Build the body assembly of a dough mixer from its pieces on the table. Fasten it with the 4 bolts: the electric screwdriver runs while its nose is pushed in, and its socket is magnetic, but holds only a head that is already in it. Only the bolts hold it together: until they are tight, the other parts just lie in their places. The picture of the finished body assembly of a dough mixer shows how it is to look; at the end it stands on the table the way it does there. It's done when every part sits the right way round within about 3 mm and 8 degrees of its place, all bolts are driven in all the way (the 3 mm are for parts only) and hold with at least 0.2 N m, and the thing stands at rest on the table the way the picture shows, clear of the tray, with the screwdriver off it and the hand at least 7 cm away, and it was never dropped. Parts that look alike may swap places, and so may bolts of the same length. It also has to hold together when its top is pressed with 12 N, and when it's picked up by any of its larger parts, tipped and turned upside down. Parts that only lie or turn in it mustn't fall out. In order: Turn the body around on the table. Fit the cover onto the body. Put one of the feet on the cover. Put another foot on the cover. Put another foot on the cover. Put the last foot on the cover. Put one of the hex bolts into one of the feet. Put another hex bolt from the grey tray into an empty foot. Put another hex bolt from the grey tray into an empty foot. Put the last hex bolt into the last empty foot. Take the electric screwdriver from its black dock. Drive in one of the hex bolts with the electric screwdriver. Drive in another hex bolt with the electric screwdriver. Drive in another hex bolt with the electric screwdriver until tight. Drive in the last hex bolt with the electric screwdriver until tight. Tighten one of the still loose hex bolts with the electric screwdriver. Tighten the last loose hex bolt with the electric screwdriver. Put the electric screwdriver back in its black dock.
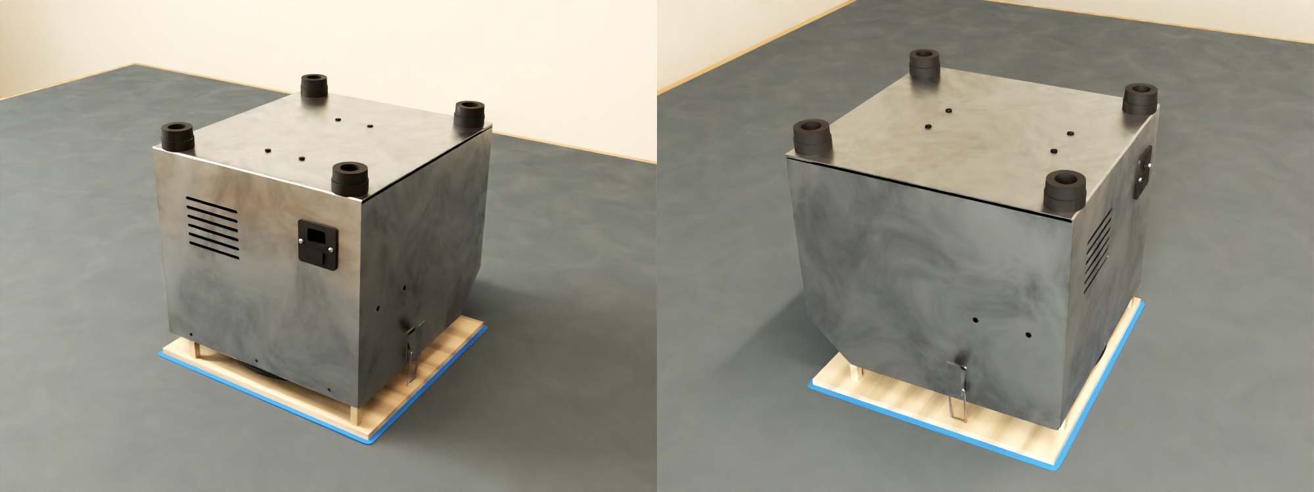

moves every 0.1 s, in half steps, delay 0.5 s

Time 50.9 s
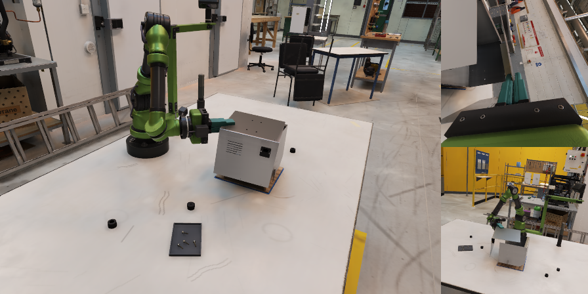C527 R510584460595501531501400499006e449518484

R502494501503500493500
R503496499503500493500
R500496500501500492500
hold
hold
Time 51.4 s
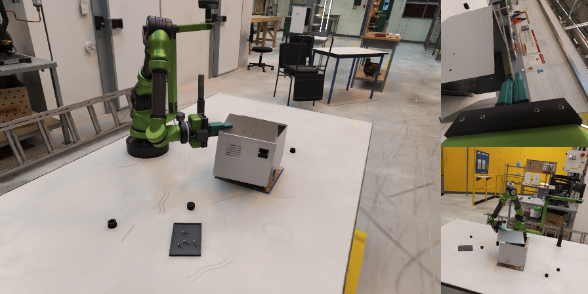C527 R509588464593501537501400500006e451520482

hold
R500496500502500494500
hold
hold
hold
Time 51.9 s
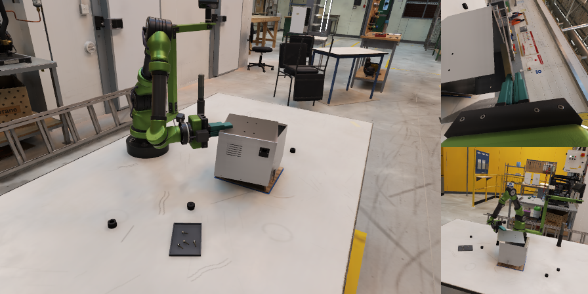C527 R509588464593499537499400499006e451521481

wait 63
R495500502501496492500
R490506503502492488500
R488512504503490486500
R488514504504492489500
R493514506503494493500
R499512504
R501508503
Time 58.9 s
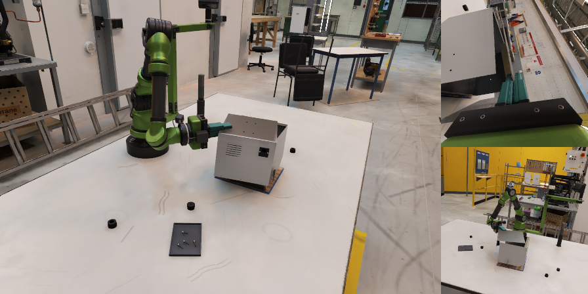C527 R508588464592497539497400499006e451521480

R500506500502500494500
R500504500
hold
R500498500
hold
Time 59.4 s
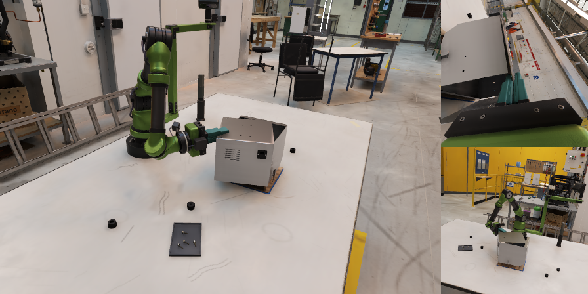C527 R506593465590493544493400497006e452526473

hold
hold
R500500500500500500518
hold
hold
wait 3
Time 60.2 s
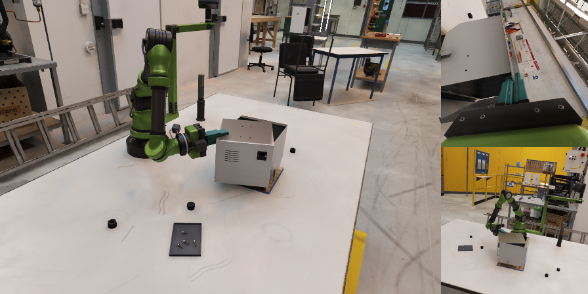C527 R506594465589492544493400497006e452527472

hold
hold
hold
hold
hold
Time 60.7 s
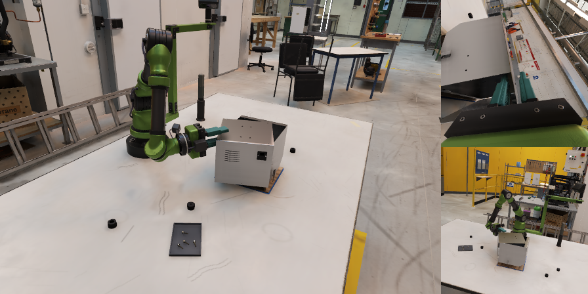C527 R506594465589492544493400497024e452528472

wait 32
R496502499
R489502496
R476502489
R466502483
R460504480
R459504478
R457504477
R457504479497500501500e463502484
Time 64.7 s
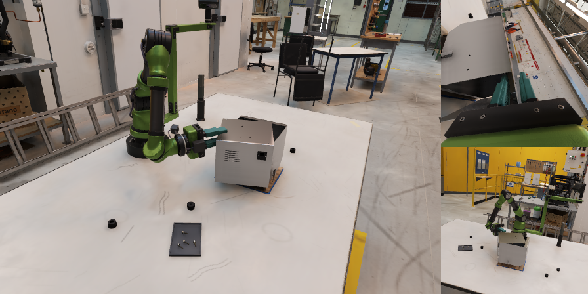C527 R503594464590492544492400497024e451528471

R463500479490500503500
R469494480477500504504
R479490483460498508500
R489484485446496511500
R499480487439494513497
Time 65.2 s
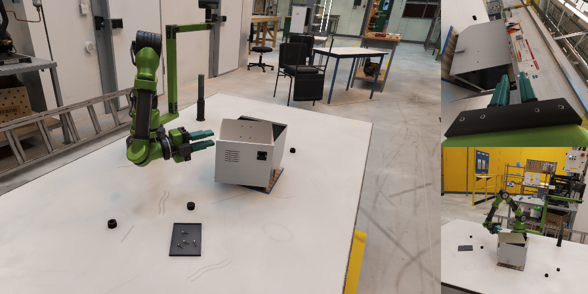C527 R492595458590492544493400497024e444529466

R504480489437492514500
R508480490437486514500
R510480491437482514500
R510482491439478515500
R510484491440476516500
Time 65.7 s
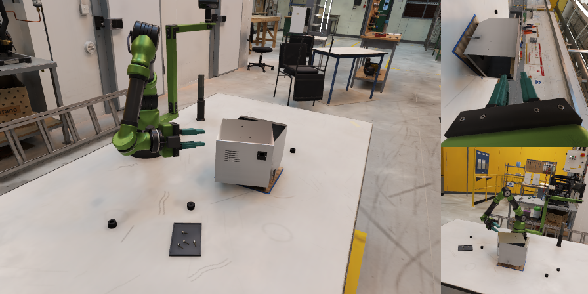C527 R487592454588517544500406535028e444521476

R510484491444472517500
R511486494446470518500
R513488494448466518504
R513490494449462521500
R512492496451460522500
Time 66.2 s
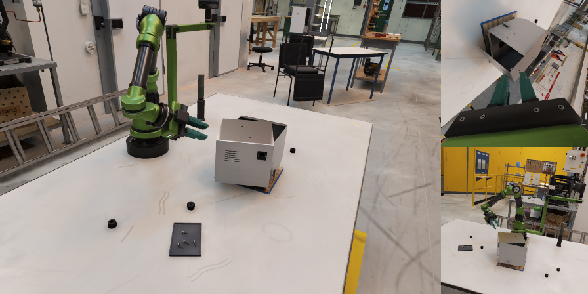C527 R489587452577550539501437578025e445514491

R513494499455458523500
R513498499458454525500
R513502499462452526500
R513508501466452528500
R512512502467452530500
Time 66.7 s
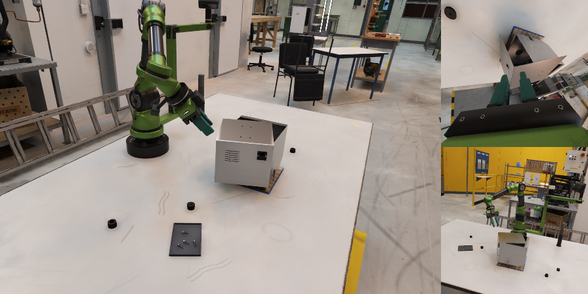C527 R493584450555579528479480596028e442510503

R508514501471452530503
R502514501476454529500
R500514500482464523500
R500510500490476515500
R499504497495488509497
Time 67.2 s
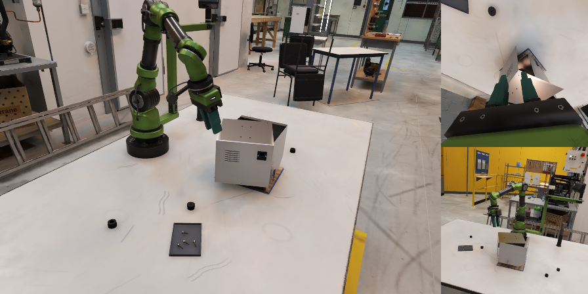C527 R496585450521597511437504578029e445510507

R500502500499496504500
hold
R500500500
hold
hold
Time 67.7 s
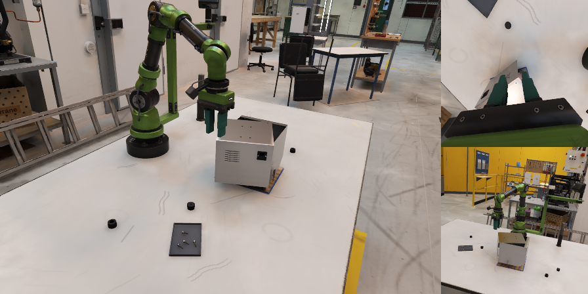C527 R497588450501600500417500556032e449511508

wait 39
R500508500
R500520500
R499534502
R501544503
R502538505
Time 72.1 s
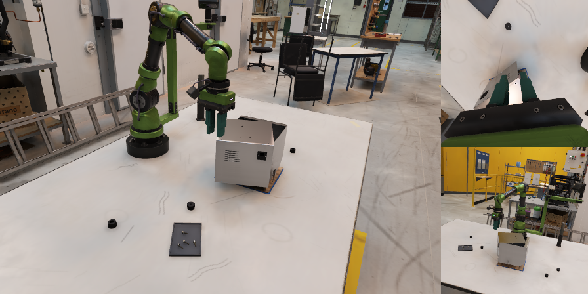C527 R497588450500600500417500556027e449511508

R503528508
R504514512498502499500
R502504516498506499500
R501496520500510500500
R500498522502510501500
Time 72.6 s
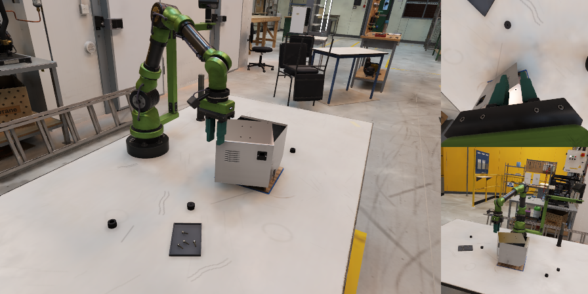C527 R497596450500600501417500556027e452512507

R500498522500510500500
R500498522500512500500
R500498522500514500500
R500498522500512500500
R502498522500512500500
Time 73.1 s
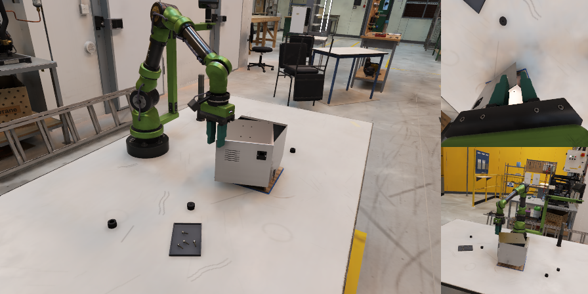C527 R497598454500600500421500561027e450511509

R502498522502514501500
R504500523502514501500
R505500521500512500500
R505500519500510500500
R506500513500508500500
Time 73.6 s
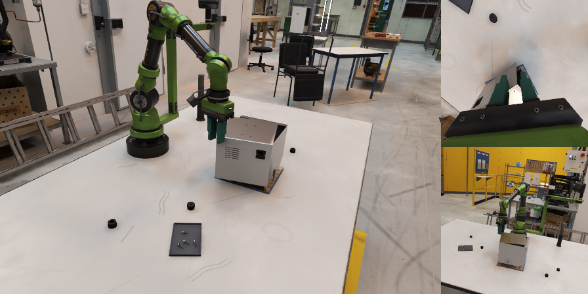C527 R497598459500600499427501569027e448510511

R507500509501506498500
R509500504501504498500
R508500501
R508500501
R506500502502500501500
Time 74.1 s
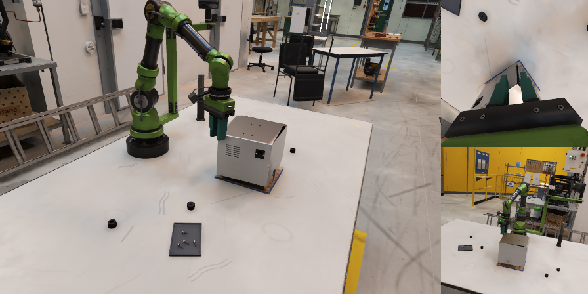C527 R499597465500600499436500577027e445509513

R504500501
hold
hold
hold
R504500501501502498500
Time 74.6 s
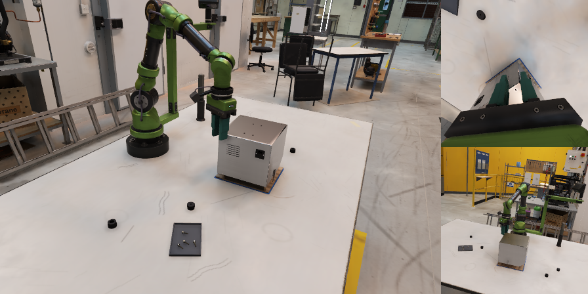C527 R500597465500600500438500578027e446509513

R503500503
R502500505499502497500
R502498505500502500500
R503498503500502500500
R503496503
R503496503
R503496503
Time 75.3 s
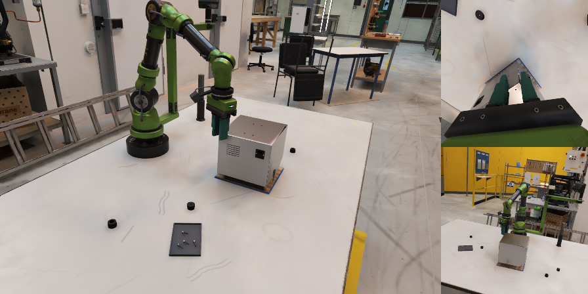C527 R500597466500600500439500579027e446509513

R505496504
hold
R507498505
R507498503
hold
